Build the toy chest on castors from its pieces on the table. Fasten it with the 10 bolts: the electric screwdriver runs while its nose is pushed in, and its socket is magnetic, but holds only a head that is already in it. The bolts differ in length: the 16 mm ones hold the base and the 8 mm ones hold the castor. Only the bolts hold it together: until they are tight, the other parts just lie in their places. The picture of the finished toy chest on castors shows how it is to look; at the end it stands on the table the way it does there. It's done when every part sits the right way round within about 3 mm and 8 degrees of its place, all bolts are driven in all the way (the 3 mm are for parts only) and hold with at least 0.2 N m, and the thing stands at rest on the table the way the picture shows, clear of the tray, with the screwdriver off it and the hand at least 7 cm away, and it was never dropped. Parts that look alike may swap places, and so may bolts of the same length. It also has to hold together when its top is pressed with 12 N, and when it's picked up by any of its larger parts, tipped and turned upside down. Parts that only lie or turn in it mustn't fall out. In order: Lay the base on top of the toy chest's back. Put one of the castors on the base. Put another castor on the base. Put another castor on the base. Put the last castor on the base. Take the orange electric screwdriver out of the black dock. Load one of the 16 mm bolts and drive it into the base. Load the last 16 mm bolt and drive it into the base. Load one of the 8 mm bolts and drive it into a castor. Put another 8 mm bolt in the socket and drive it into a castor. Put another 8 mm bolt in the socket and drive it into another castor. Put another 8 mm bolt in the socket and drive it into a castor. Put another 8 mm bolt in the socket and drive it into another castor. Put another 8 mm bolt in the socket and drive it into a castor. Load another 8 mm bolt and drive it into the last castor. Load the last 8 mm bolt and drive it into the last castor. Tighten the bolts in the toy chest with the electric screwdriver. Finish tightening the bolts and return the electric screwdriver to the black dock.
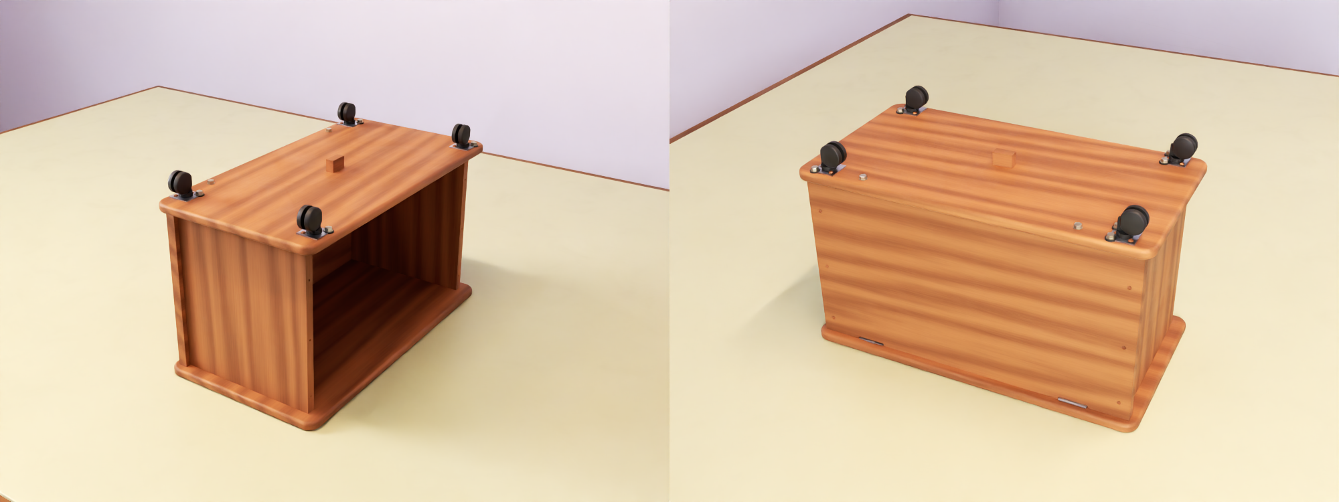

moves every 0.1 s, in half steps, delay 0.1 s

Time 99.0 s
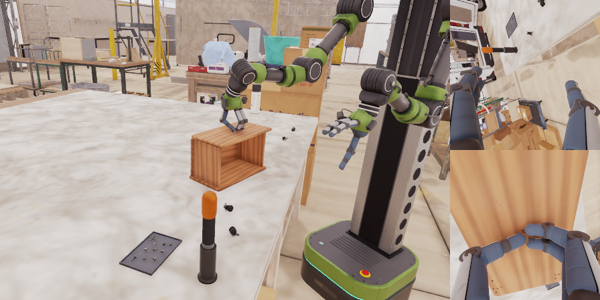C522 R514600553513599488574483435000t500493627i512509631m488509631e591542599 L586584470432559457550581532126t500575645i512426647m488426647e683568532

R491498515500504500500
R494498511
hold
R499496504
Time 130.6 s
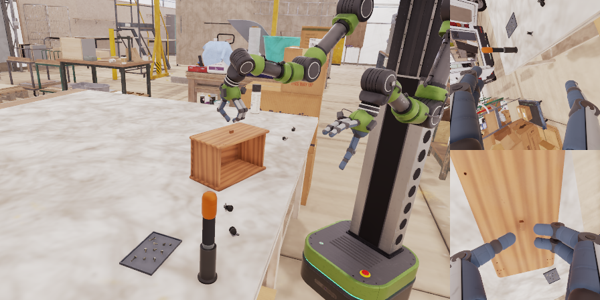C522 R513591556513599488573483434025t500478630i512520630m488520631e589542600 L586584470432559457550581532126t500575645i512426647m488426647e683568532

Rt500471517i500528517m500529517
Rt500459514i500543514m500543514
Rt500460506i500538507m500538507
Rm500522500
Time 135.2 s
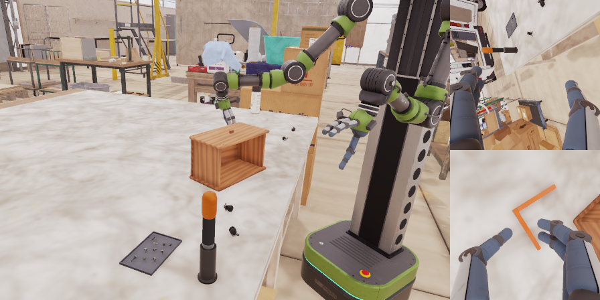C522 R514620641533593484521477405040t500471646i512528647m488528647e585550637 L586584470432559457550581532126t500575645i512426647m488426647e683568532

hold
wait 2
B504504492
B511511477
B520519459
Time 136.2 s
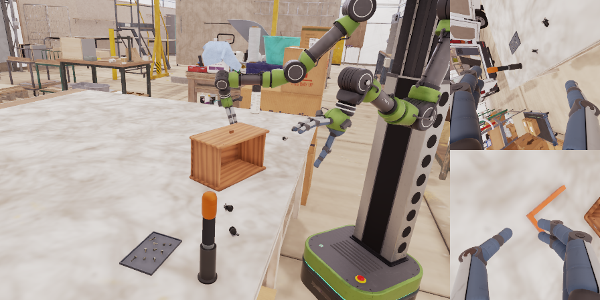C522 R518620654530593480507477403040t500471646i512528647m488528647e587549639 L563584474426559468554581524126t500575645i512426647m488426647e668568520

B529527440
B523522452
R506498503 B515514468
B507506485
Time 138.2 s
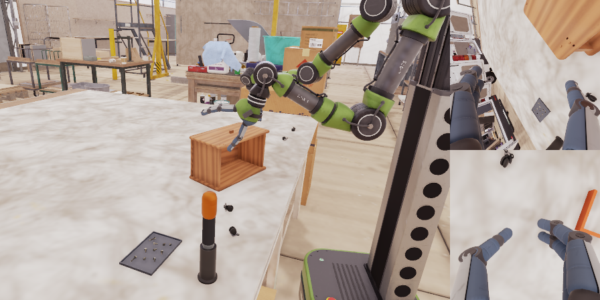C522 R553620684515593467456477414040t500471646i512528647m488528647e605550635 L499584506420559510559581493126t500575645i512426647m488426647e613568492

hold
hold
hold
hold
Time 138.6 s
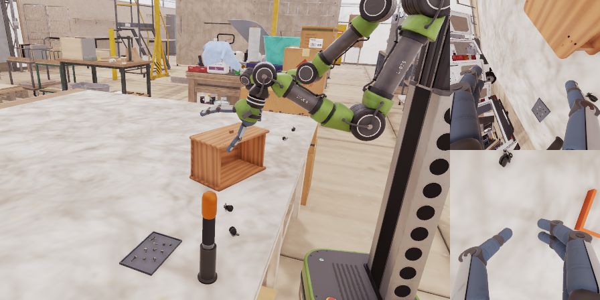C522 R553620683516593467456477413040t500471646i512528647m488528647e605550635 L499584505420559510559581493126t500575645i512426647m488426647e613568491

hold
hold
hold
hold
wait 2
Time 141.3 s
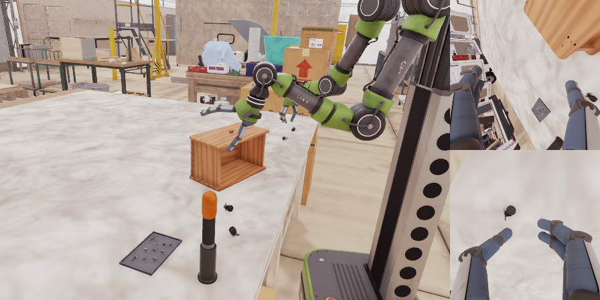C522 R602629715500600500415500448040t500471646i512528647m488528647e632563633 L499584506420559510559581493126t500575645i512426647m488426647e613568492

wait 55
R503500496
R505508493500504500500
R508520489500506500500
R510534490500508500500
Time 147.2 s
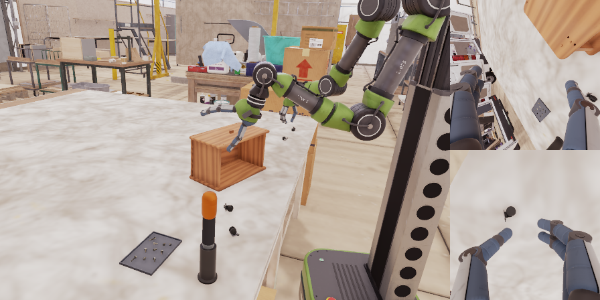C522 R602630715500600500414500449040t500471646i512528647m488528647e632563633 L499584506420559510559581493126t500575645i512426647m488426647e613568491

R513542494
R516532499
R521518506
R523506509
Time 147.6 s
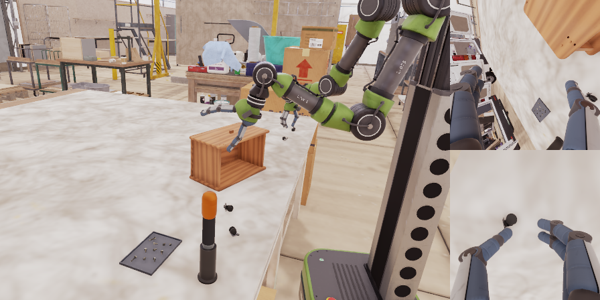C522 R604636714500600500413500451040t500471646i512528647m488528647e633563633 L499584506420559510559581493126t500575645i512426647m488426647e613568492

R522504510
R523504509
R523506509
R523508509
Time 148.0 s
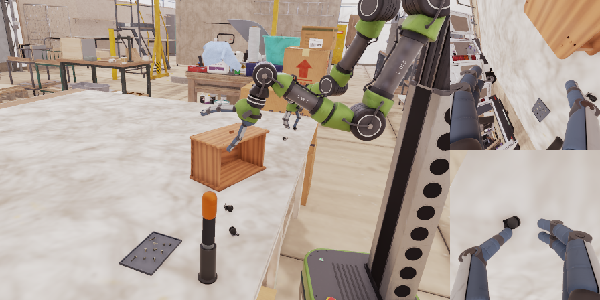C522 R608638716500600500413500451040t500471646i512528647m488528647e634563634 L499584506420559510559581493126t500575645i512426647m488426647e613568491

R521508508
R519500508
R517488505
R514466503
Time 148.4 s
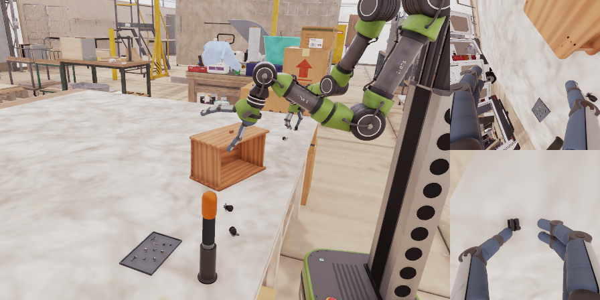C522 R611639718500600500413500451040t500471646i512528647m488528647e635563634 L499584506420559510559581493126t500575645i512426647m488426647e613568492

R508450500
R504450499
R502462498
hold
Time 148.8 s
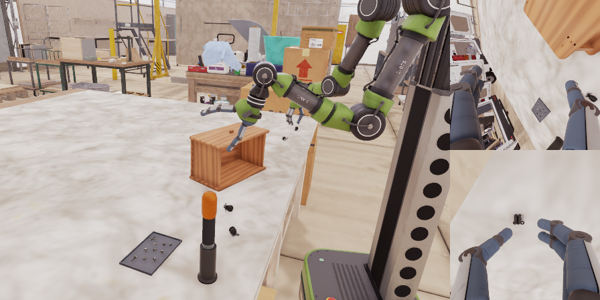C522 R613632718500600500413500451040t500471646i512528647m488528647e636564633 L499584506420559510559581493126t500575645i512426647m488426647e613568492

hold
R500496500
hold
hold
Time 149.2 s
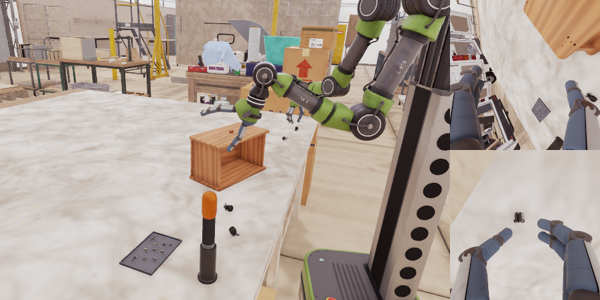C522 R613630718500600500413500451040t500471646i512528647m488528647e636564633 L499584506420559510559581493126t500575645i512426647m488426647e613568492

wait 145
R502496498500504502500t500501500i500499500m500499500
R505494497500512502500
R507490497497526504500
R513488498495548505500t500505499i500496499m500496499
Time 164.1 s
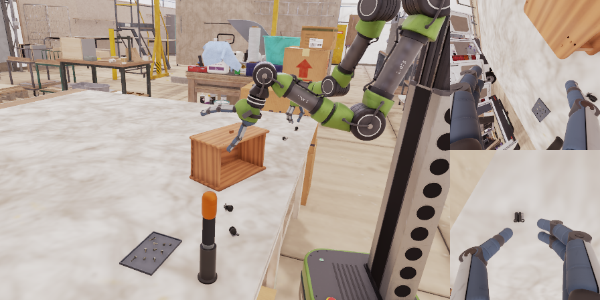C522 R613630718500600500411500455038t500472646i512527647m488528647e636564633 L499584506420559510559581493126t500575645i512426647m488426647e613568492

R518484501495566507500t500511497i500492498m500492498
R526480501492582509500t500517495i500487497m500487497
R524486501492580509500t500516495i500487497m500487497
R519510498493560507500t500494503i500503502m500503502
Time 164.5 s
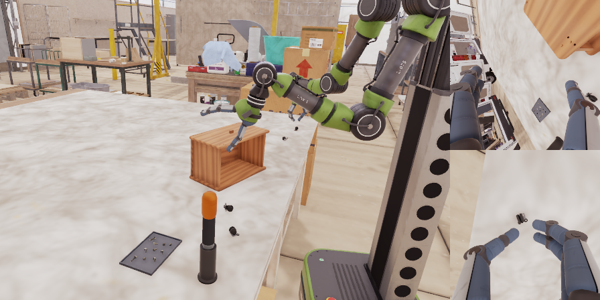C522 R616628718494600498400494492015t500485642i512517644m488518645e636561639 L499584506420559510559581493126t500575645i512426647m488426647e613568492

R509528496495536503500
R505530497498516502500
R502520500
Rm500501500
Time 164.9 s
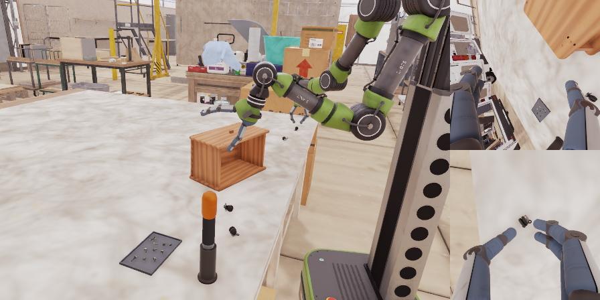C522 R617632718492600497401492514028t500477646i512522647m488522647e636559643 L499584506420559510559581493126t500575645i512426647m488426647e613568491

hold
hold
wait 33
R502500498t500501500i500499500m500499500
R500510498
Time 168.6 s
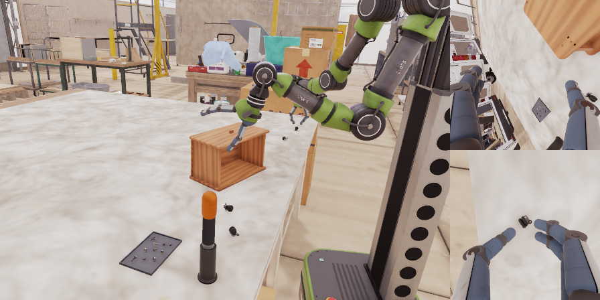C522 R617632719492600497401492514029t500476646i512522647m488523647e636558644 L499584506420559510559581493126t500575645i512426647m488426647e613568491

R500522498
R500534500i500499500m500499500
R502540502
R504534501
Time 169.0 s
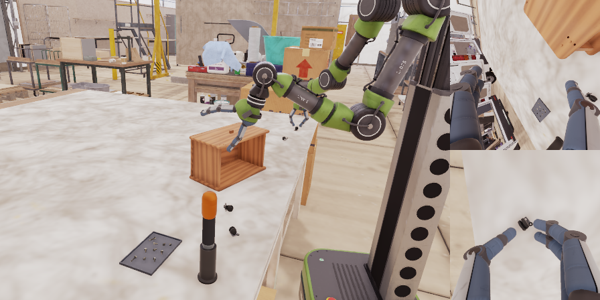C522 R617637719492600497401492514027t500477646i512521647m488522647e635558645 L499584506420559510559581493126t500575645i512426647m488426647e613568491

R504522501
hold
hold
hold
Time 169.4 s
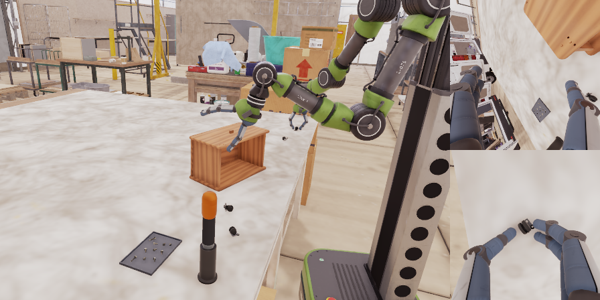C522 R617641719492600497401492514027t500477646i512521647m488521647e635556647 L499584506420559510559581493126t500575645i512426647m488426647e613568491

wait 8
R500498498
hold
hold
hold
hold
hold
hold
hold
Rt500502500i500498500m500498500
R501498496i500499500
R500500492t500505498i500497499m500496499
Rt500506498i500496499m500496499
Ri500496499
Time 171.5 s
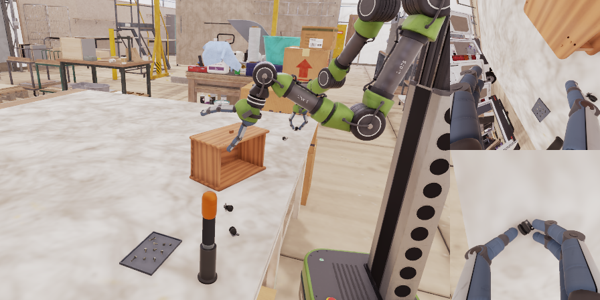C522 R617641719492600497401492514021t500481645i512519646m488519646e635556647 L499584506420559510559581493126t500575645i512426647m488426647e613568491

hold
Rt500502500i500498500m500498500
Ri500498500
Rm500498500
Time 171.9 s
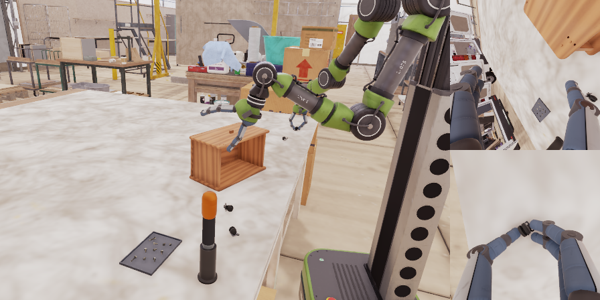C522 R617641718492600497401492514014t500485644i512516646m488516646e635557646 L499584506420559510559581493126t500575645i512426647m488426647e613568491

Rt500501500i500498500m500498500
Rt500502500
Ri500498500m500498500
Rt500502500
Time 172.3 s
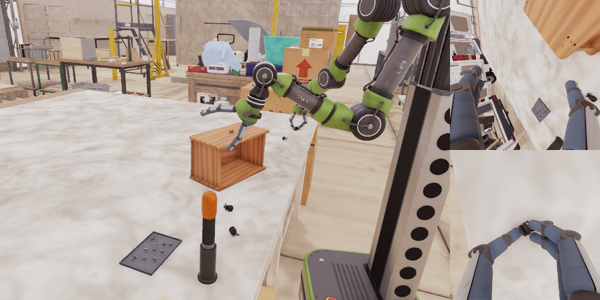C522 R617641718492600497401492514010t500487644i512514646m488514646e635557646 L499584506420559510559581493126t500575645i512426647m488426647e613568491

Ri500498500m500498500
Rt500502500
Ri500498500m500498500
Ri500498499
Rt500502499i500497499
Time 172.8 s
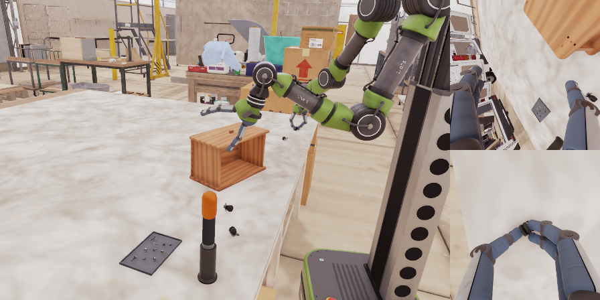C522 R617641718492600497401492514007t500488644i512513646m488511646e635557646 L499584506420559510559581493126t500575645i512426647m488426647e613568491

R501494496m500499499
R501488496
R503482496t500502500m500499500
R502474498
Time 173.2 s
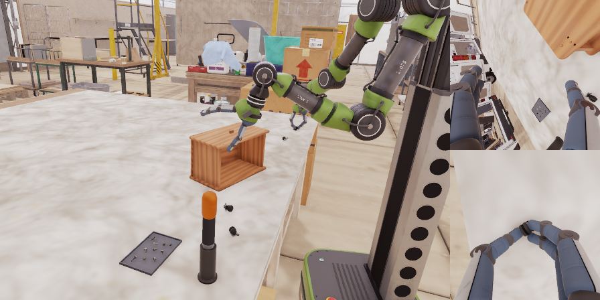C522 R617640718492600497401492514006t500489644i512512646m488510645e635557646 L499584506420559510559581493126t500575645i512426647m488426647e613568491

R504468499
R504462499i500497499
R502460498
R502468498i500496499
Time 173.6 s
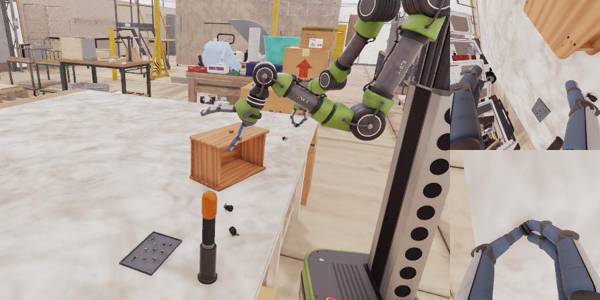C522 R617635718492600497401492514005t500489644i512512646m488510646e636558644 L499584506420559510559581493126t500575645i512426647m488426647e613568491

hold
Rt500503499
hold
hold
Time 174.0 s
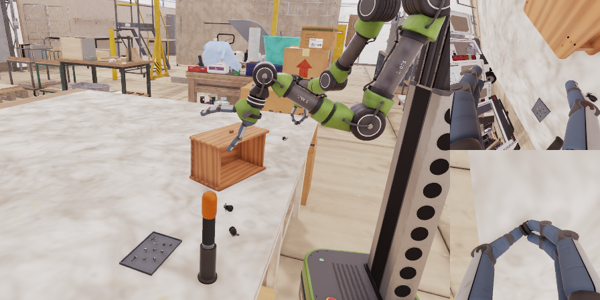C522 R617632718492600497401492514005t500489645i512512646m488510646e636559644 L499584506420559510559581493126t500575645i512426647m488426647e613568491

Rm500499499
hold
Rm500499500
hold
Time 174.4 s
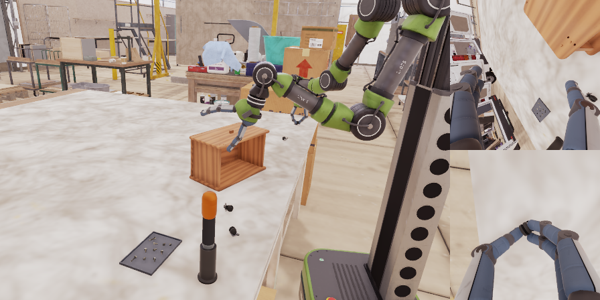C522 R617632718492600497401492514005t500489644i512512646m488510645e636559644 L499584506420559510559581493126t500575645i512426647m488426647e613568491

hold
hold
hold
hold
hold
hold
hold
hold
hold
hold
hold
hold
hold
hold
hold
hold
hold
hold
hold
hold
hold
hold
hold
hold
hold
hold
hold
Rt500503499
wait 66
Rt500504498
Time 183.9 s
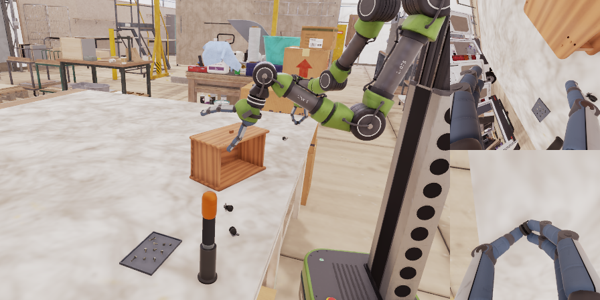C522 R617632718492600497401492514005t500489644i512512646m488510646e636559644 L499584506420559510559581493126t500575645i512426647m488426647e613568491

hold
hold
Rt500503499
hold
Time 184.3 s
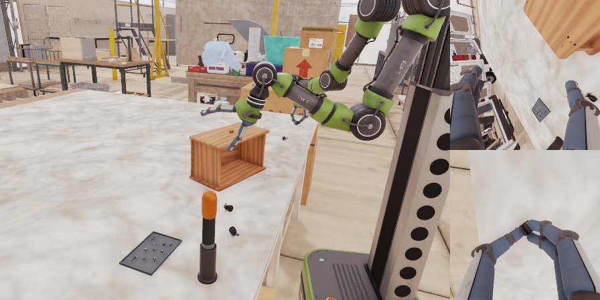C522 R617632718492600497401492514004t500490644i512512646m488510646e636559644 L499584506420559510559581493126t500575645i512426647m488426647e613568491

R500496498
R494492491504498503500 L508500491
R485486483507500505500 L514500482
R466474463514498511500 L526500462
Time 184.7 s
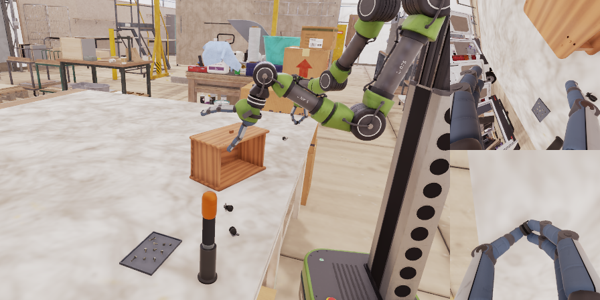C522 R616632718491600498401491514004t500490644i512512646m488510646e636559643 L499584505420559510559581493126t500575645i512426647m488426647e613568491

R450460443521498516500 L539498444
R437448425526498521500 L553498425
R429440413530498524500 L564498413
R427438406530498526500 L564500413
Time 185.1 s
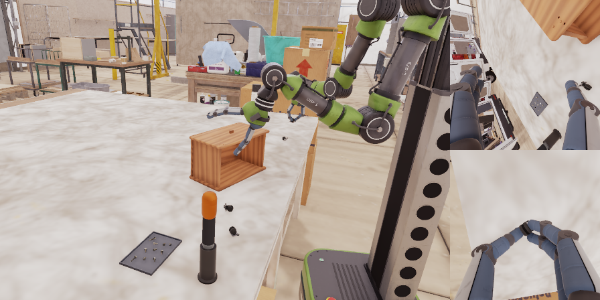C522 R607625709482598510402481511004t500490644i512512646m488510646e638565630 L506584496420559510559581493126t500575645i512426647m488426647e618570489

R421440403529500528500 L558502420
R421440405524502531500 L545504437
R420440407520502532500 L531504455
R422442407516504534500 L517500475
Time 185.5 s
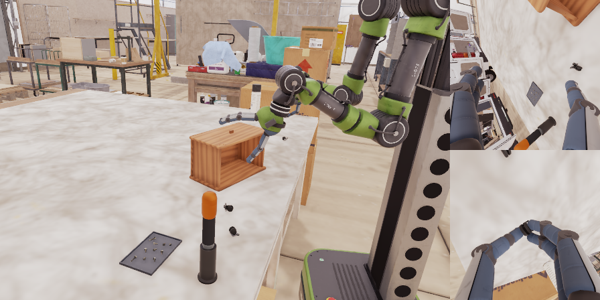C522 R593614694467591527407464507004t500490644i512512646m488510646e644571612 L515584483420559510559581493126t500575645i512426647m488426647e627572487

R423442405511508537500i500495499 L511500488
R423444402505512538500
R428446400499514538500
R430450399490518539500
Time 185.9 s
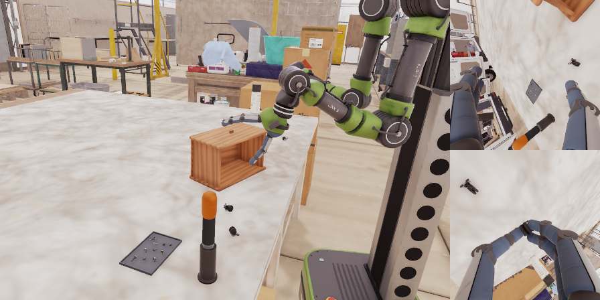C522 R579604678451580535417445508004t500490644i512512647m488510646e650572602 L516585480420559510559581493126t500575645i512426647m488426647e629572487

R432450399482522541500
R430450399474528542500
R428450396466532540500i500495498
R428452396460534537500
